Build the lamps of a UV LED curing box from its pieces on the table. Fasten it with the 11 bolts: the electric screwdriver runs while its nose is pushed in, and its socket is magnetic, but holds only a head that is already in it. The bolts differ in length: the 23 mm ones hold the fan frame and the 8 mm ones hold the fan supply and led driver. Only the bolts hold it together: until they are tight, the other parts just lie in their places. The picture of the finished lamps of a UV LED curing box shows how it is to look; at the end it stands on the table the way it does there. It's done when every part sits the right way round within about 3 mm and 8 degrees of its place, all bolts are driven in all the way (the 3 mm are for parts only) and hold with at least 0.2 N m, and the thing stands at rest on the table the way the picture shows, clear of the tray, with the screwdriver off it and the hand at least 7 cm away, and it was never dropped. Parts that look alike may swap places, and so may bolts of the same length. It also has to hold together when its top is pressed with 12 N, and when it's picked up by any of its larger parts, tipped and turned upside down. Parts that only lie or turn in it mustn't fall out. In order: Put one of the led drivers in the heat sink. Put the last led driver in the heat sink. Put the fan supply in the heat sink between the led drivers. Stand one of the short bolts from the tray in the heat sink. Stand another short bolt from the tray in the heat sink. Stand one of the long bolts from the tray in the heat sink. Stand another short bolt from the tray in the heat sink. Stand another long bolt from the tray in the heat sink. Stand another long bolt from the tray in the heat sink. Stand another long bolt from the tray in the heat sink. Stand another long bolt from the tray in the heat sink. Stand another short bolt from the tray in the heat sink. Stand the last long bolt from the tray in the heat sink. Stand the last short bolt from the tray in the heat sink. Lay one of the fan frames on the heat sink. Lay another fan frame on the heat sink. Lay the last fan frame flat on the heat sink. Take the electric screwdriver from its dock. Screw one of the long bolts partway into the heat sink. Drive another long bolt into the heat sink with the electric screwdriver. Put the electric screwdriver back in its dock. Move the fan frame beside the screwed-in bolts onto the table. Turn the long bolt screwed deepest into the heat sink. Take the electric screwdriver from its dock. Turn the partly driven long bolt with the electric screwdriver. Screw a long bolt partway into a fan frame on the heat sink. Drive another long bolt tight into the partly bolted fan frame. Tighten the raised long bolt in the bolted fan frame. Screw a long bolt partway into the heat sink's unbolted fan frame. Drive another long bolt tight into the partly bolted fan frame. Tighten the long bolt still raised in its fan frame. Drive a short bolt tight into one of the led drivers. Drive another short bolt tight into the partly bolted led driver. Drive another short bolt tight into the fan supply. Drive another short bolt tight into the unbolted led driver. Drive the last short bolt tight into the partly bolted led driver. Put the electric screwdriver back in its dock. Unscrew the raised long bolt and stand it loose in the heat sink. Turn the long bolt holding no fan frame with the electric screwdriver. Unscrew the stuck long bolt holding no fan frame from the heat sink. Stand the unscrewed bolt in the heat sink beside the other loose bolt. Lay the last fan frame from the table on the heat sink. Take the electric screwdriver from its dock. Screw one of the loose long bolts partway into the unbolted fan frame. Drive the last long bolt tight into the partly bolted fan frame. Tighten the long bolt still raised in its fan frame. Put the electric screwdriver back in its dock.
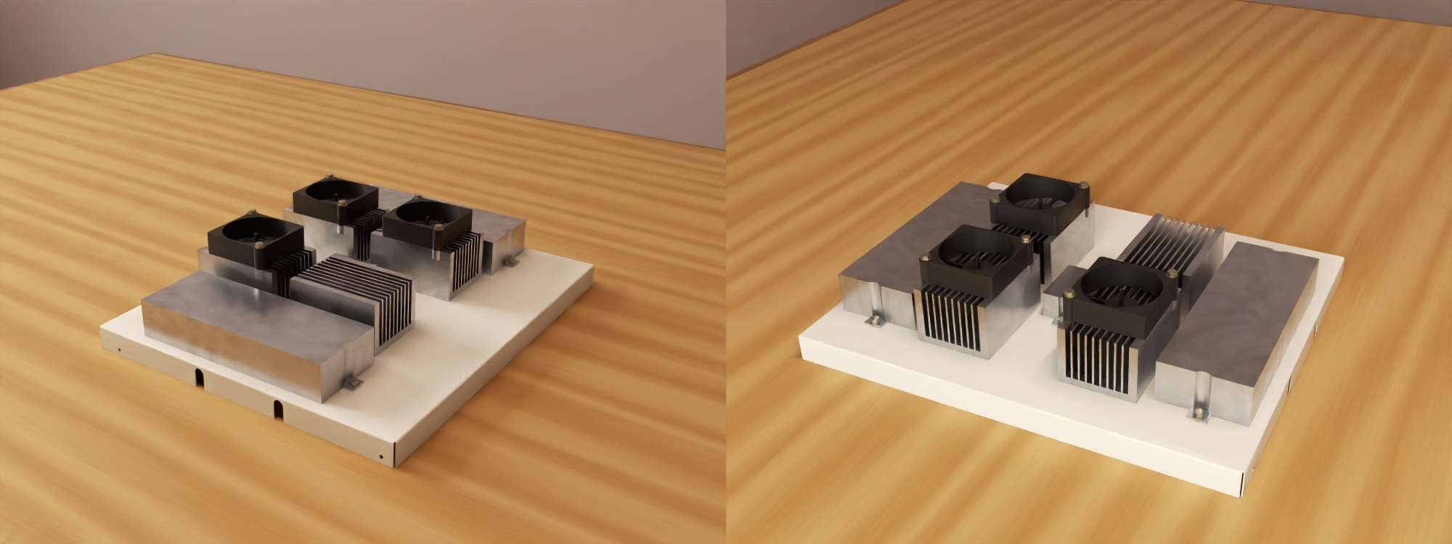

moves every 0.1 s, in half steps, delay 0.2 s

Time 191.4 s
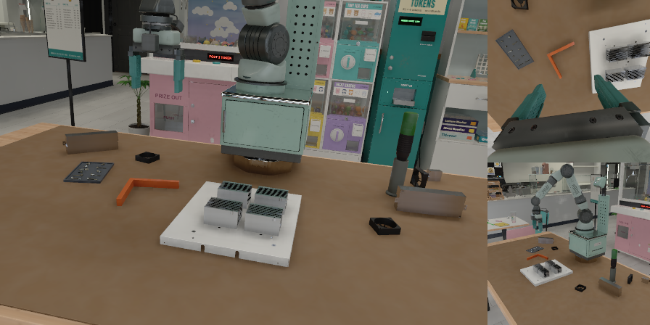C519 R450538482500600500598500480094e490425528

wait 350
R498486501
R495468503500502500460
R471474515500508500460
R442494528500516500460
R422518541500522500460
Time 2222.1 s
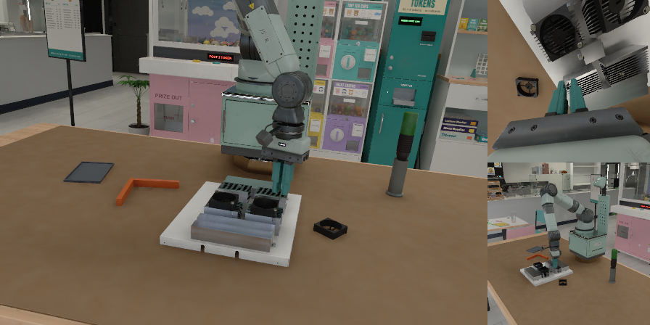C519 R526587457499600500421500562011e492458482

R500500500500604500500
R500500500500602500500
R500500500500604500500
R500500500500604500500
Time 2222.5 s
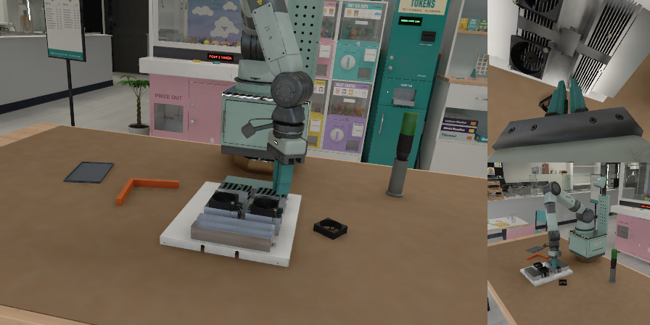C519 R526587457499600500483500599011e500455482

R500500500500602500500
R500500500500604500500
R500498500500602500500
R500500500500602500500
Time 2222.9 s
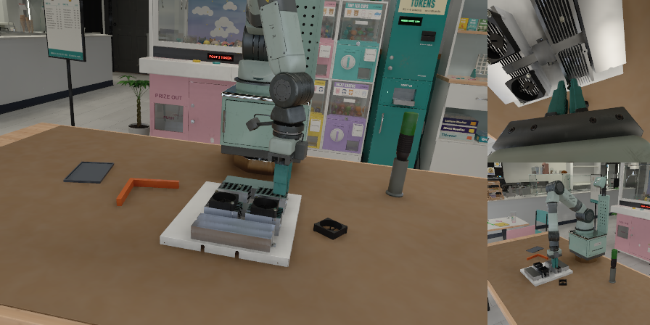C519 R526587457500600500555500584011e508453483

R500500500500602500500
R500500500500604500500
R500500500500604500500
R500500500500602500500
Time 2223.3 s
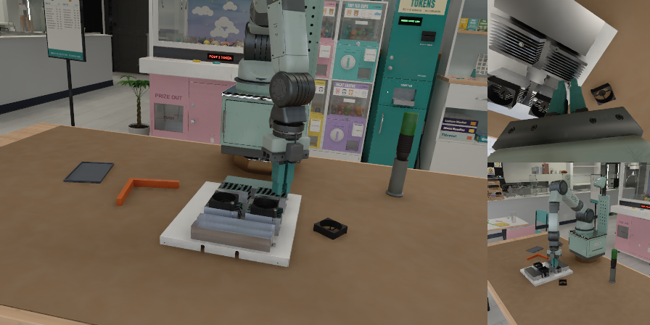C519 R526587457500600500597500525011e515452484

R500500500500602500500
R500500500500602500500
R500500500500602500500
R500498500500602500500
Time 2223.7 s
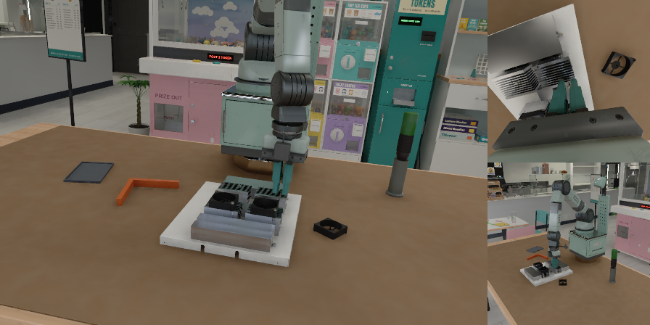C519 R526587457500600500588500453011e521451484

R502498499500600500500
R502500499500604500500
R500502500500602500500
R500500500500602500500
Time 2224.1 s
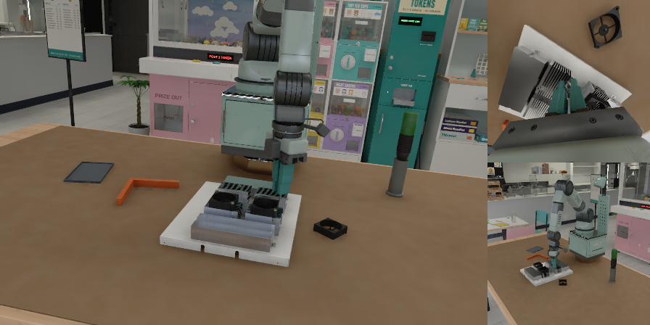C519 R526586456500600500534500406011e527451485

R500500500500602500500e524502503
R500500500500602500500
R500500500500602500500
R500500500500590500500
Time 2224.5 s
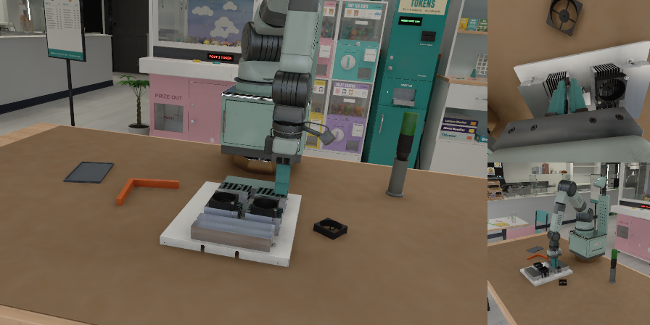C519 R526587456500600500461500408011e532452486

R500500500498576501500
R500500500500566500500
R500500500500560500500
R500500500500538500500
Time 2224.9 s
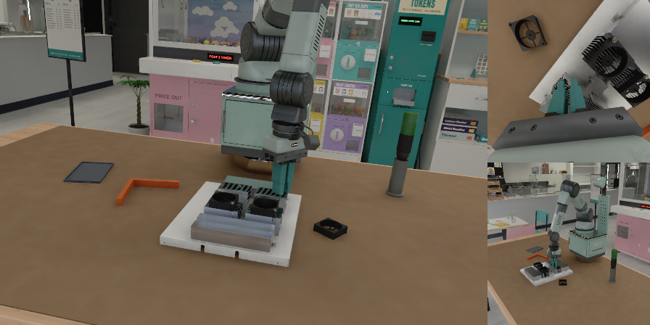C519 R526587456500600500415500447011e538453487

R500500500500514500500
hold
R500500500
hold
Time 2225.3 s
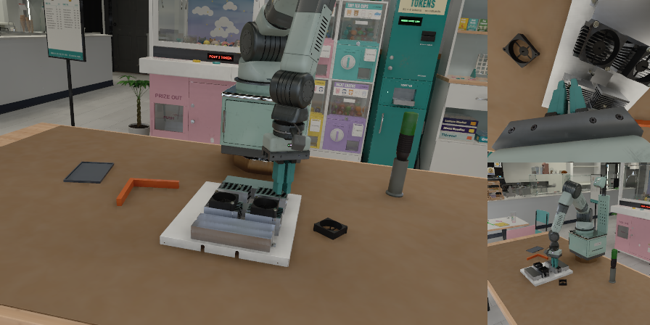C519 R526587456500600500405500468011e540454487

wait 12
R500500500500500500489
hold
hold
hold
hold
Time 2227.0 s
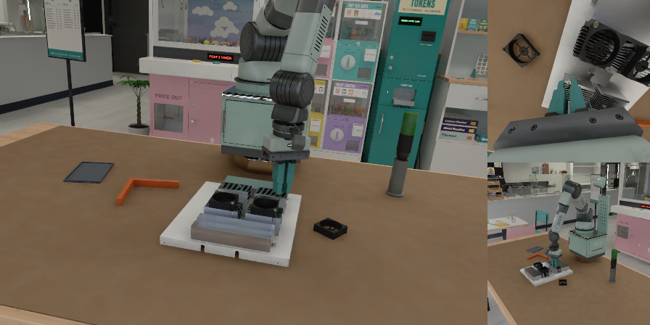C519 R526587456500600500405500468006e540454487

hold
R500500500500494500500
R500500500500482500500
R499500498500464500500
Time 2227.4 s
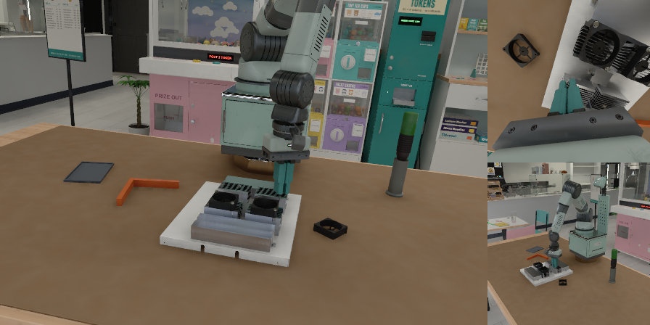C519 R526587456500600500406500466006e540453487

R500500500500448500500
R500500500500430500500
R498500501500414500500
R498500501500400500500
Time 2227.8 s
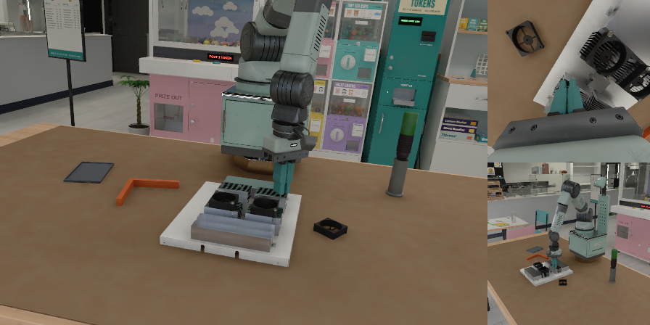C519 R526587456500600500423500436006e537453487

R498500501500398500500
R498502501500398500500
R497500499500398500500
R497500499498396501500
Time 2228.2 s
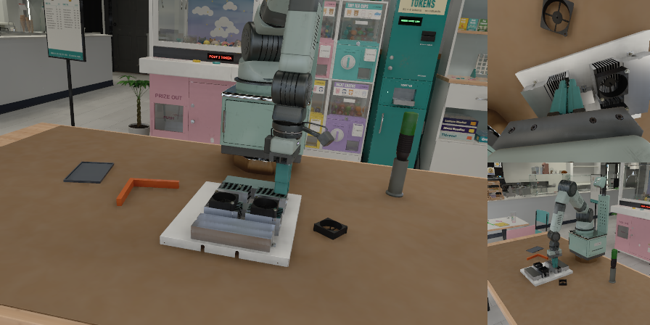C519 R526587457501600500485500401006e530452486

R497500499498398501500
R497500499500396500500
R497500499501398502500
R497500499499398503500e471500496
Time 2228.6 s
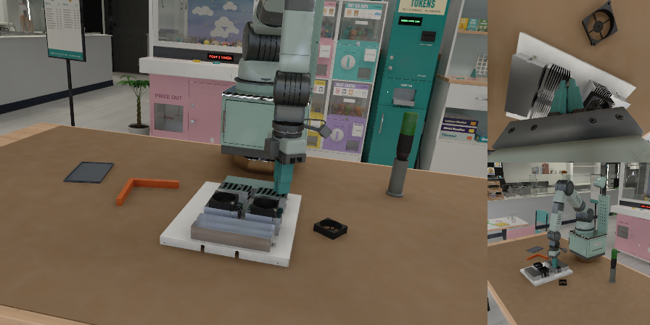C519 R526587457501600500556499417006e524451485

R497500499498396501500
R499500498500398500500
R499500498500398500500
R499500498500398500500
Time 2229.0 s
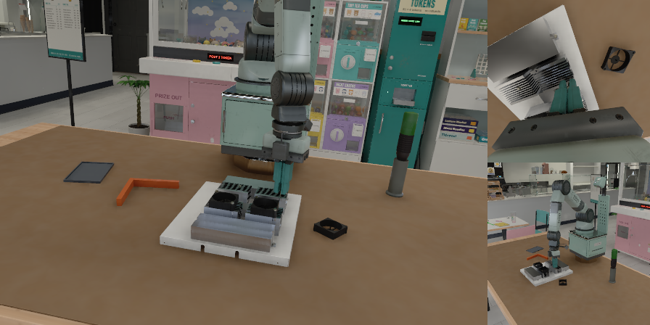C519 R526587457500600500597500476006e517451484

R499500498500396500500
R499500498498398501500
R499500498500400500500
R499500498500398500500
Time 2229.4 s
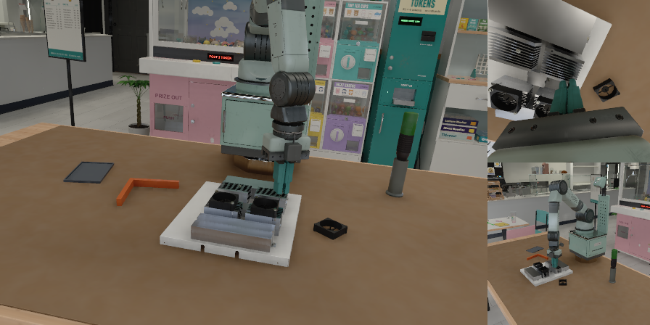C519 R526586457500600500588500548006e511452483

R498500501500398500500
R498500501500398500500
R498500501500396500500
R498500501500396500500
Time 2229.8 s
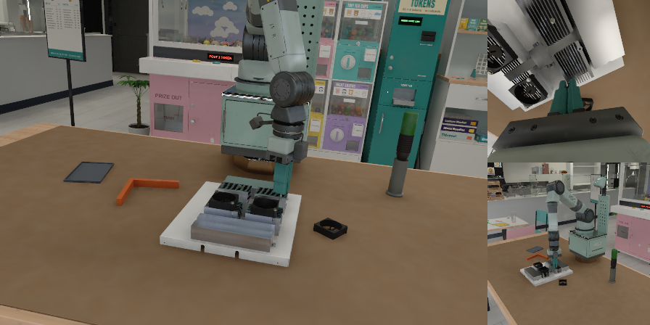C519 R526586457500600500534500594006e504454483

R497500499500398500500
R497500499500396500500
R497500499500396500500
R497500499498398501500
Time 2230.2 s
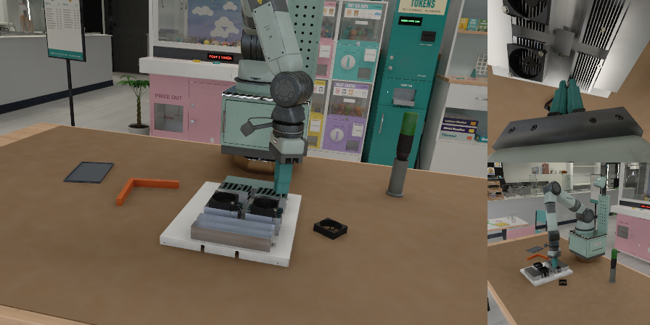C519 R526586456500600500461500592006e495457482

R497500499499396503500
R497500499499398503500
R498500501500396500500
R498500501500404500500
